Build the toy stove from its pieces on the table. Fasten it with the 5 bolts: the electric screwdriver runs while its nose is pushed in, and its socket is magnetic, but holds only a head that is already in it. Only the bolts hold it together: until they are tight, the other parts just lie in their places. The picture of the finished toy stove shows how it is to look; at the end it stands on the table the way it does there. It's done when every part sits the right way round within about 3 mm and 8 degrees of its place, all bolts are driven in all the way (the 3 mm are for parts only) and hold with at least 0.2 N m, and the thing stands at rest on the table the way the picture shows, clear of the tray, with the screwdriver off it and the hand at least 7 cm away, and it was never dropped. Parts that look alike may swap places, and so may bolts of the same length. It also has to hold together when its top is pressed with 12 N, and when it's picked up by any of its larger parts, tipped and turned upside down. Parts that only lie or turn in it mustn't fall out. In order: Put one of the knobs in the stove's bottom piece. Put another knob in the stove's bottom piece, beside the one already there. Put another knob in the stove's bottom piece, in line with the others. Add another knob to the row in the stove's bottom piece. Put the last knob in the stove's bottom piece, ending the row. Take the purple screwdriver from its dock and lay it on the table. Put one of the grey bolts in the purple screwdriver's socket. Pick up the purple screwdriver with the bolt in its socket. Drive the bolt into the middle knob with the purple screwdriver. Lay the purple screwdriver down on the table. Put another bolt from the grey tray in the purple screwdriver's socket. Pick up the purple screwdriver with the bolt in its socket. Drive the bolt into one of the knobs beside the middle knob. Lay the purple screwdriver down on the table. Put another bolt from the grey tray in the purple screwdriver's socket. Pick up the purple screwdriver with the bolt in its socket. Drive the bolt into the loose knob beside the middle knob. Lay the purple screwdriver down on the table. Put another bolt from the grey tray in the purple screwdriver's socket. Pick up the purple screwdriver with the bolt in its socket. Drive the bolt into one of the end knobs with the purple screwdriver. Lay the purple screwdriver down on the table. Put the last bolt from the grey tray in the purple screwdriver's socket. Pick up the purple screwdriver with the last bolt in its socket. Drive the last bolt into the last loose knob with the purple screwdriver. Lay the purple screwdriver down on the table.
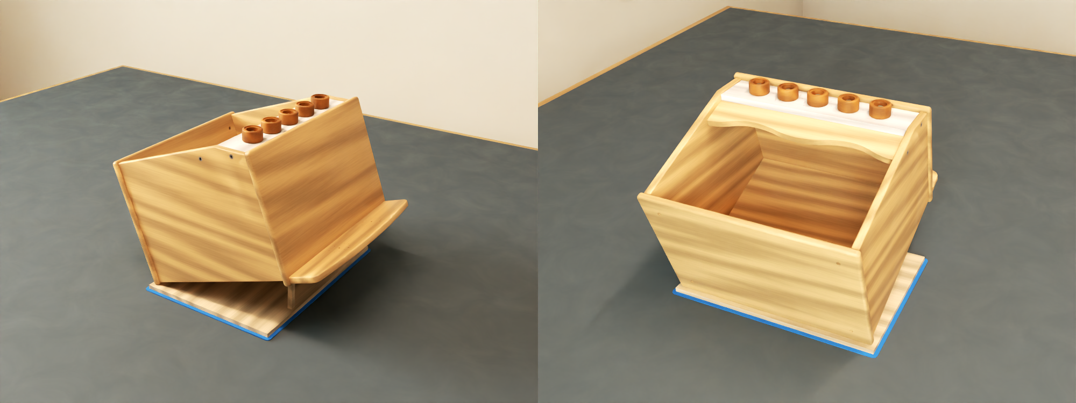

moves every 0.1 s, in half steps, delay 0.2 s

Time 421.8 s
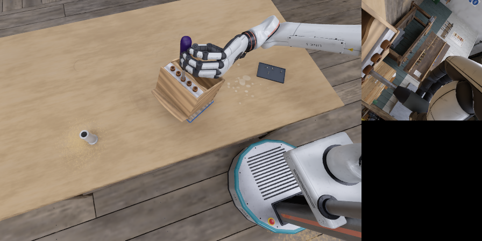C569 R506624355403504523478506403030t521538677i530590678m506589678r482588672l461588655e637573308

hold
hold
hold
hold
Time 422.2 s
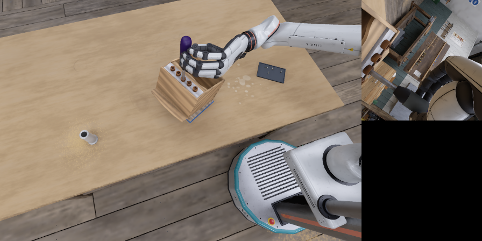C569 R506624355403504523478506403030t521538677i530590678m506589678r482588672l461588655e637573308

hold
hold
hold
hold
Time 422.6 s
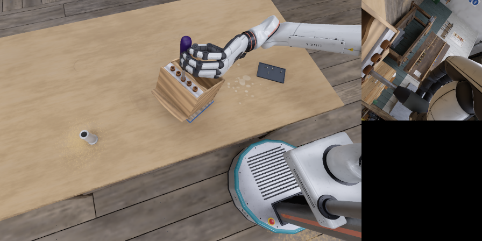C569 R506624355403504523478506403030t521538677i530590678m506589678r482588672l461588655e637573308

hold
hold
hold
hold
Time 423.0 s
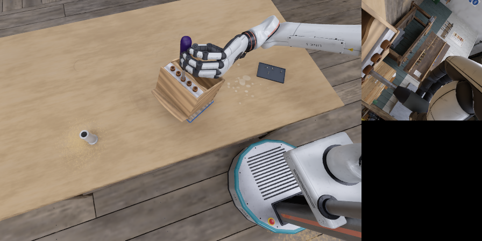C569 R506624355403504523478506403030t521538677i530590678m506589678r482588672l461588655e637573308

hold
hold
Rt503527492
hold
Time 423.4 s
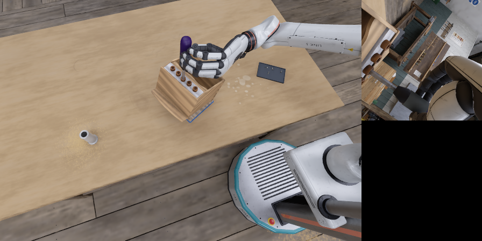C569 R506624355403504523478506403030t521538677i530590678m506589678r482588672l461588655e637573308

hold
hold
hold
hold
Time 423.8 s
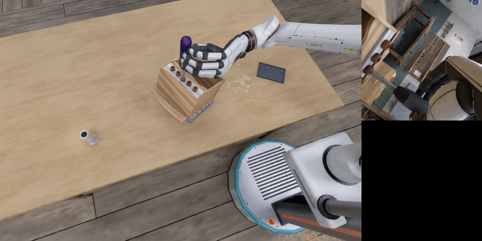C569 R506624355403504523478506403030t521538677i530590678m506589678r482588672l461588655e637573308

hold
hold
hold
hold
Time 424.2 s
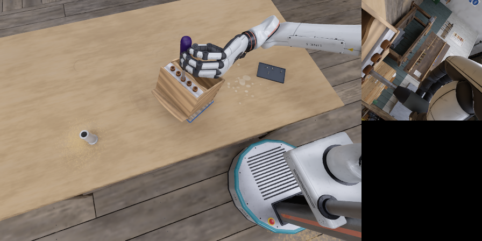C569 R506624355403504523478506403030t521538677i530590678m506589678r482588672l461588655e637573308

hold
hold
hold
hold
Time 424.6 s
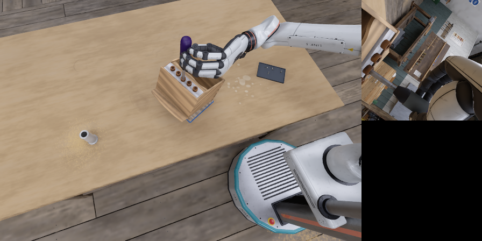C569 R506624355403504523478506403030t521538677i530590678m506589678r482588672l461588655e637573308

hold
hold
hold
hold
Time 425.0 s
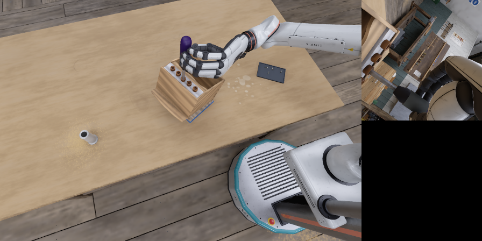C569 R506624355403504523478506403030t521538677i530590678m506589678r482588672l461588655e637573308

hold
hold
hold
hold
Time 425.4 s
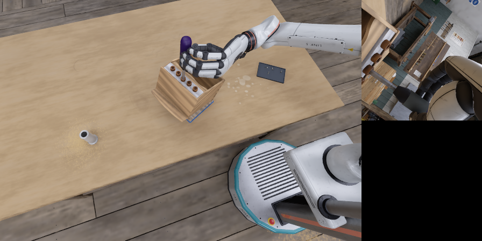C569 R506624355403504523478506403030t521538677i530590678m506589678r482588672l461588655e637573308

hold
R503504499
R503500499
R503494499
